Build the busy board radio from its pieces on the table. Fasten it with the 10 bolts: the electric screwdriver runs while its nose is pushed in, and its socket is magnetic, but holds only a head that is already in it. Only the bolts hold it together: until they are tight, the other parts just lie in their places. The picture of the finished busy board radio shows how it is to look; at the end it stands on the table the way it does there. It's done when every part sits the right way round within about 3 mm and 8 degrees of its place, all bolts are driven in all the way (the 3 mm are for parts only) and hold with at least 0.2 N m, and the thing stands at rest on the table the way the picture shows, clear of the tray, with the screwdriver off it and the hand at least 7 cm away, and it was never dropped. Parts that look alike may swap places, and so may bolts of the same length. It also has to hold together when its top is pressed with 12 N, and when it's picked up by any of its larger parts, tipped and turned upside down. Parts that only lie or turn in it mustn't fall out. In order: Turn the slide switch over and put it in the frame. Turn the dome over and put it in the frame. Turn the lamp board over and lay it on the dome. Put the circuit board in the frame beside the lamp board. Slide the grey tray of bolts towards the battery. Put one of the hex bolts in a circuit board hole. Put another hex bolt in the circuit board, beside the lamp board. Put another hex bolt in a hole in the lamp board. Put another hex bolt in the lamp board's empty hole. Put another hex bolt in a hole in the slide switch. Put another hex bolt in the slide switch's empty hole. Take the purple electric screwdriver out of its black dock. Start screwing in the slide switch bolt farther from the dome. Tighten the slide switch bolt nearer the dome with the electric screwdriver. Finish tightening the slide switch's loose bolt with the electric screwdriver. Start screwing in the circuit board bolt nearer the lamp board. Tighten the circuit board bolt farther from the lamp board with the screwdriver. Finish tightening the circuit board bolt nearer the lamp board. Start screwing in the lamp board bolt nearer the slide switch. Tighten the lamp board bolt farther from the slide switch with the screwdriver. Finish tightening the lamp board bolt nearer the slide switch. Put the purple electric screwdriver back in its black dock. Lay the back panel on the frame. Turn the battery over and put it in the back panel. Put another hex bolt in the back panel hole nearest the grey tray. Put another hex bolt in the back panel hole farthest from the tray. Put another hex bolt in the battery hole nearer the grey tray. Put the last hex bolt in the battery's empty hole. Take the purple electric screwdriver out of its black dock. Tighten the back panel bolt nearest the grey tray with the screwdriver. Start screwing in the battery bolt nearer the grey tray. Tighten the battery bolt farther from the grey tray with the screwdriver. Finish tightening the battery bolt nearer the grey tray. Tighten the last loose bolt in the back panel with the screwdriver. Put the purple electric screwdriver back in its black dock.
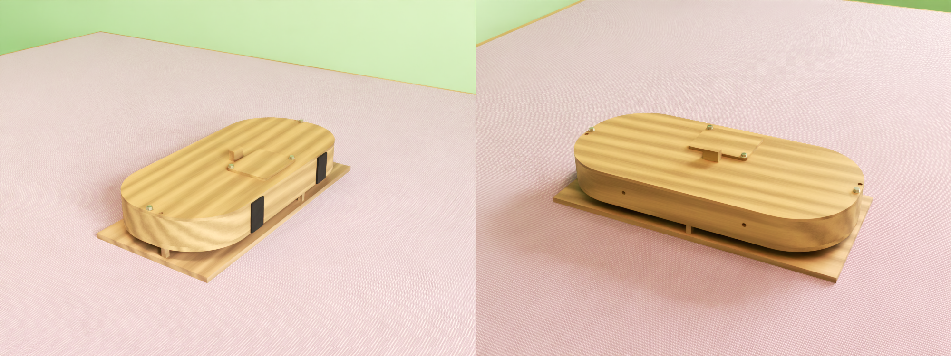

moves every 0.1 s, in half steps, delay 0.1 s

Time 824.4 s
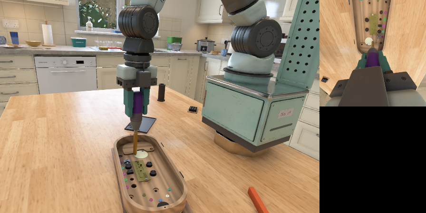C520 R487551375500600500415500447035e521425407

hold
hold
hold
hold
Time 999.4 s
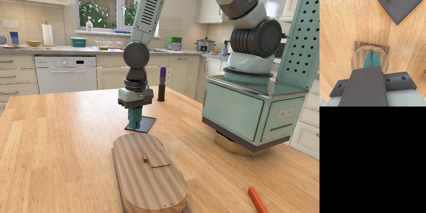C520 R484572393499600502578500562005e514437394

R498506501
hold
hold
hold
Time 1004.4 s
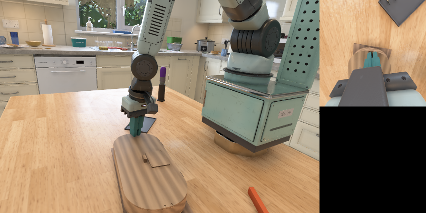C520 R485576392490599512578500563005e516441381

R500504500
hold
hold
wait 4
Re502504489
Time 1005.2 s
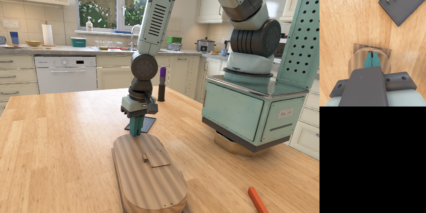C520 R485576392490599512578500562005e516441381

hold
hold
hold
hold
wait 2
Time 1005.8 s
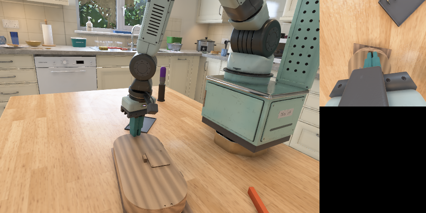C520 R485576392490599512578500562005e517441379

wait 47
R500504500500500500490
R500502500
R500500500500500500515
R500500500500500500503
hold
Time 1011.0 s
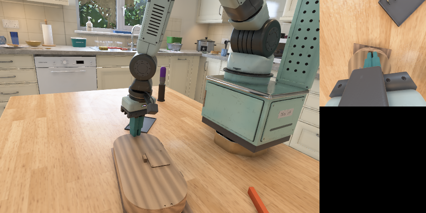C520 R485576392490599512578500562007e517441379

R500498500
R500496500500500500492
hold
hold
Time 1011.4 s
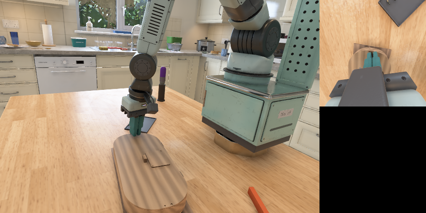C520 R485576392490599512578500562007e517441379

hold
hold
R500498500
R500494500
R498482501498502501500
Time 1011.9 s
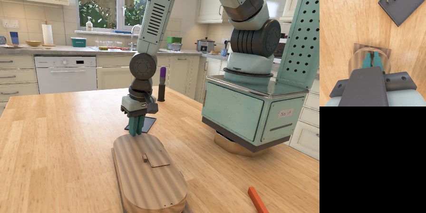C520 R485576392490599512578500562011e517441379

R497468503498506501489
R494462513497516499500
R492468526497528499500
R488478545496546499500
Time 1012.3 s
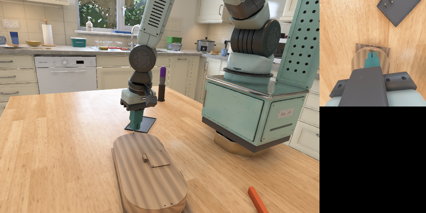C520 R484570393491599511581501558000e520437381

R488492555494560500500
R483504566492570501500
R482514570492576501500
R481518572492580501500
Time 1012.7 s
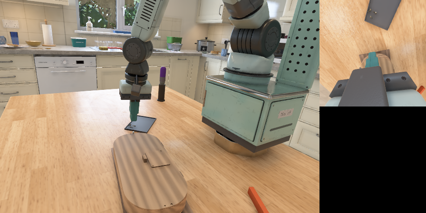C520 R482568404495599510597503523000e518436387

R481518571492580501500
R482518568492578501500
R481518572492578501500
R484520567494574500500
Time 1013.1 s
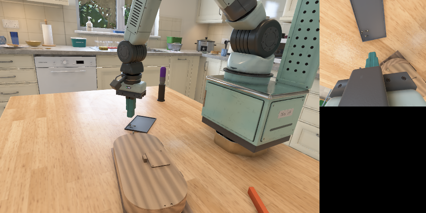C520 R478571419499600505594503466000e510440395

R483520559494566502500
R487526547494556502500
R490530538496542501500
R495534523498524501500
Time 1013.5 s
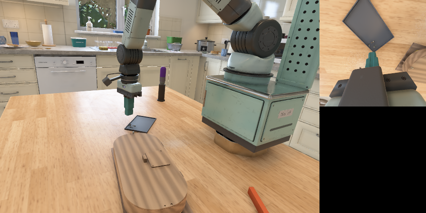C520 R474576431500600501567501426000e504446403

R498538511500512500500
R499536503
R500532500
R500524500
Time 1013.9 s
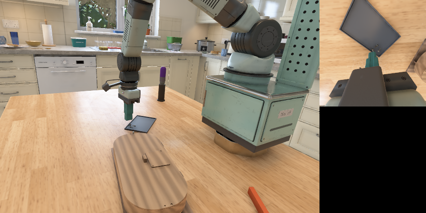C520 R474583434500600500558500418000e499452406

R499516498
hold
R500502500
hold
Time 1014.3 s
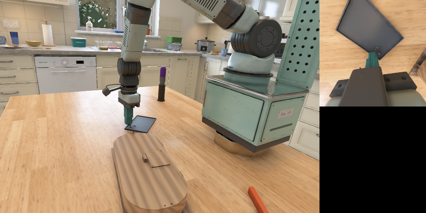C520 R474587434500600500558500418000e498455407

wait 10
R502504499
R501508497
R503506497
hold
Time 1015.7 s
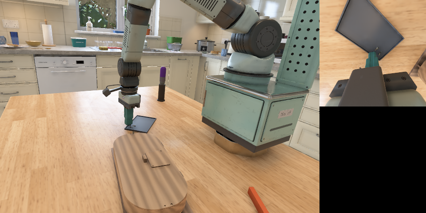C520 R474588434500600500558500418000e497455408

hold
hold
R501500502
R503502503
R506502506
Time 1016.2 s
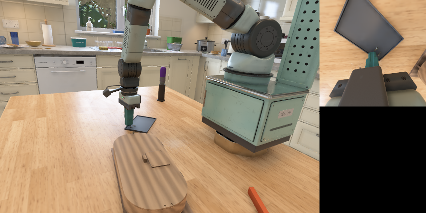C520 R474588434500600500558500418000e497455408

R511500507
R512502509
R514502510
R514502510
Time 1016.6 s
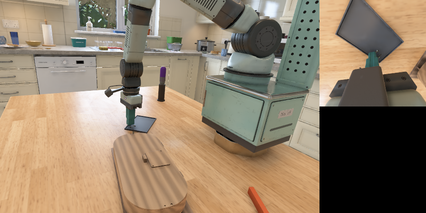C520 R476588435500600500558500419000e497455410

R514502510
R514502510
R514502510
R511502507
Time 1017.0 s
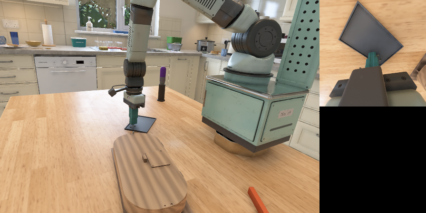C520 R479588437500600500558500418000e498454414

R508500506
hold
hold
hold
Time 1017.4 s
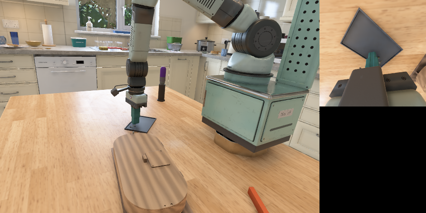C520 R480588438500600500558500419000e498453416

hold
hold
hold
hold
hold
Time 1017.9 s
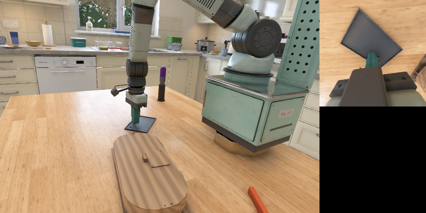C520 R480588438500600500558500418000e498453416

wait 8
R501494502
R501486502
R504474501500506500500
R509464497499516498540
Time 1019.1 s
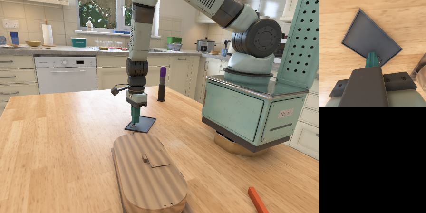C520 R481587438500600500558500418000e498452415

R520462495501532497540
R532468495501548496540
R540480494501562497540
R548492491502576499540
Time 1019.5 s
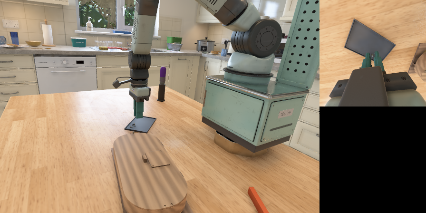C520 R484580438502600500540500408021e502447410

R548500491503574501540
R544504493501566502540
R532504495499550503530
R520502495499532503500
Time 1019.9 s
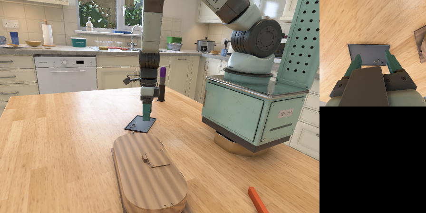C520 R494579436501600500490500400078e504444410

R511500496499516503500
R504500499500506500500
R502500499500502500500
R500502500
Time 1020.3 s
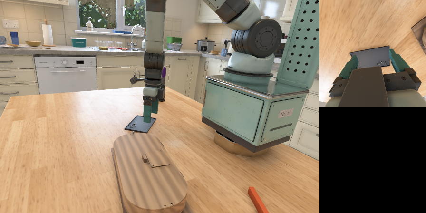C520 R497579435500600500474500403094e504443412

hold
hold
hold
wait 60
R500496500500498500500
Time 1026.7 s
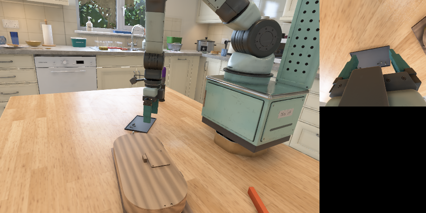C520 R497580435500600500474499403094e504443412

R497492499497496499500
R495488498490492501460
R491486499482482504460
R487486498471472508460
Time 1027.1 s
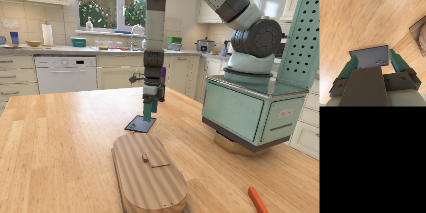C520 R496578435499600495479495402093e505442413

R480490497461462516460
R476494498456456524460
R472496499454452538471
R470496500458456549500
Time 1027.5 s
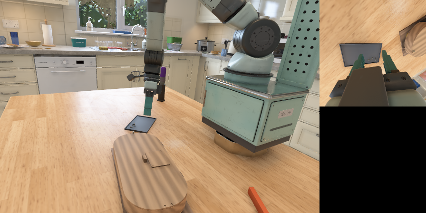C520 R492576434492594468509468406054e505442428

R468496501464464560500
R466494501474470569500
R468494505482478574500
R470494506491484575500
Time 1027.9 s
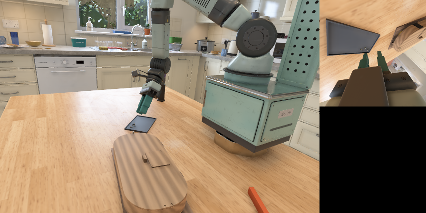C520 R485575435466575443548462421028e507449452

R473498508499492575500
R475506507503498567500
R481518507504502554500
R487526505505502537500
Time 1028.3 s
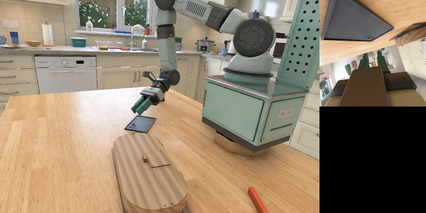C520 R480575436438551440565490424028e509462468

R492532503503502520500
R496532501501502510500
R500526500501500504500
R500516500
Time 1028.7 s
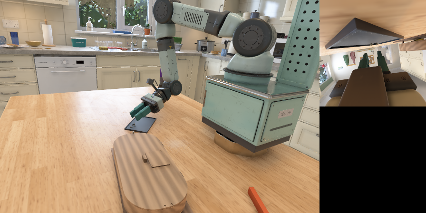C520 R478581437431543442564500423028e508475474

hold
hold
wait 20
R500502500500500500486
R500504500
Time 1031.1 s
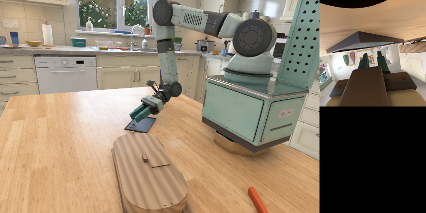C520 R478583437431543442565500424028e508477474

R502506499
R502510499
R502514499
R502514499
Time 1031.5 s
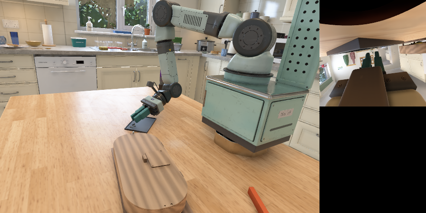C520 R478584437431543442565501424014e508478475

R502508499
R502504499
hold
hold
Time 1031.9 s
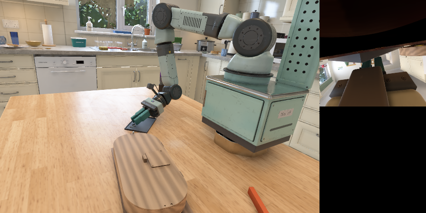C520 R479586437431543442565501424014e507480475

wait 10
R500502500
R500504500
hold
R501502502
